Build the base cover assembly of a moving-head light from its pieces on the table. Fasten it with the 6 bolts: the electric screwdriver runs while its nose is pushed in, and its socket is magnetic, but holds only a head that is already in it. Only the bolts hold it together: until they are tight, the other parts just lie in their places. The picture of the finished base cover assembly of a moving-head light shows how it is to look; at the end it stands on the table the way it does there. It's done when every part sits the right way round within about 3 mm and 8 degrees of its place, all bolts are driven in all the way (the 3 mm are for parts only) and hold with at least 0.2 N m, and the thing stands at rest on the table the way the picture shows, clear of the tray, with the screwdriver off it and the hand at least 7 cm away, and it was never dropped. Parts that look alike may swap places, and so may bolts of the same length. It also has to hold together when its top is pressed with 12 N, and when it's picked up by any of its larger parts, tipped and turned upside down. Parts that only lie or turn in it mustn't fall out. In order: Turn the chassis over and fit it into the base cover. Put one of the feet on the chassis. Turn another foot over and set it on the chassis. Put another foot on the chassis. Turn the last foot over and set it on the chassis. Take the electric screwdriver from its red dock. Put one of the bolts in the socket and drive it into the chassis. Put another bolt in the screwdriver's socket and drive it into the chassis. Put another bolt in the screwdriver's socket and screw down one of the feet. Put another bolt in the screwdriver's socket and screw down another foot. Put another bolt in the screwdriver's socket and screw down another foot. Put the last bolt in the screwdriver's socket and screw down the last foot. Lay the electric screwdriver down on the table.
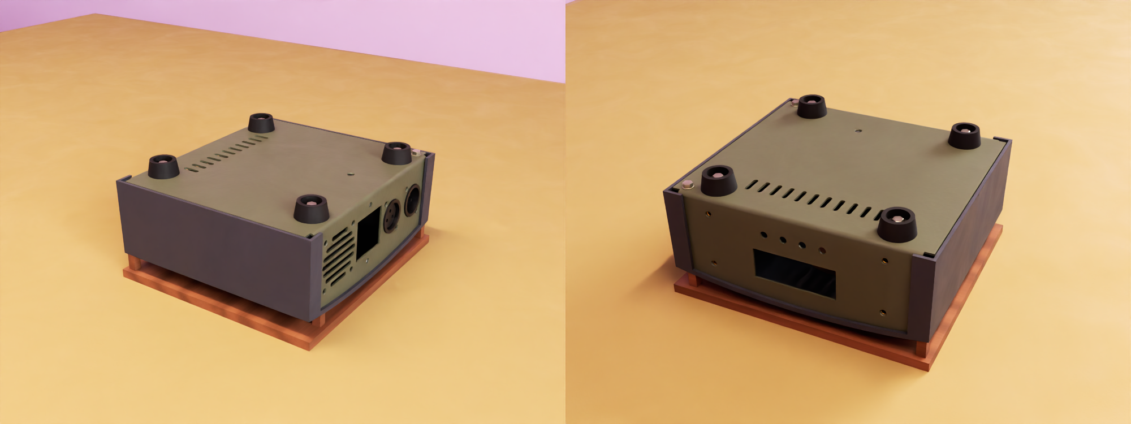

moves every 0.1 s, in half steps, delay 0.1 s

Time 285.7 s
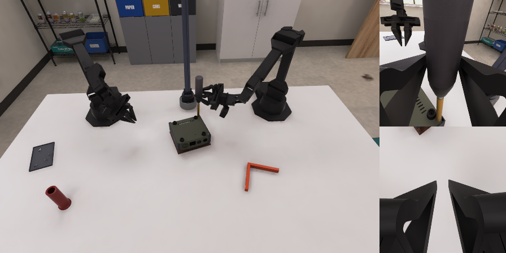C546 R432674428553585496471513405014 L506649445403510522522499597034

R351504476505544516500
R350506474505544516500
R349508472506546515500
R347510469506546515500
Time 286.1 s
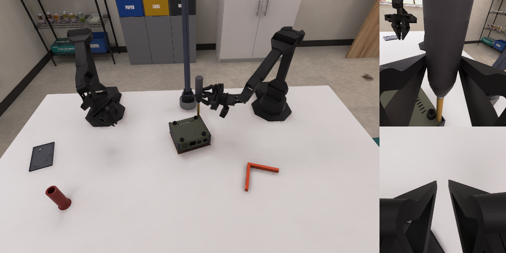C546 R409676424543589488450513415014 L506649445403510522522499597034

R346512467509548516500
R348514466511548515500
R347514464514548515500
R343512462513548514500
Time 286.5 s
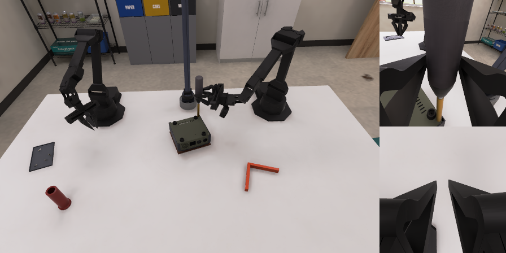C546 R387678419532593483429512430014 L506649445403510522522499597034

R341512461511548515500
R335516464513548514500
R333520468514548515500
R333522472515548514500
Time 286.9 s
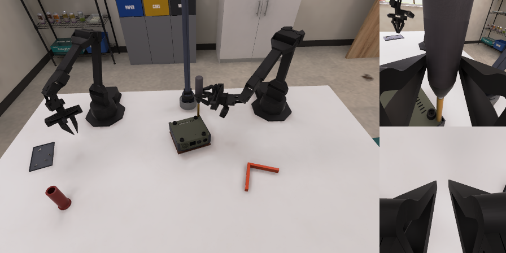C546 R364681414521596483414511451014 L506649445403510522522499597034

R335524476515548514500
R338524477514548513500
R341524477514548513500
R353522479515544510500
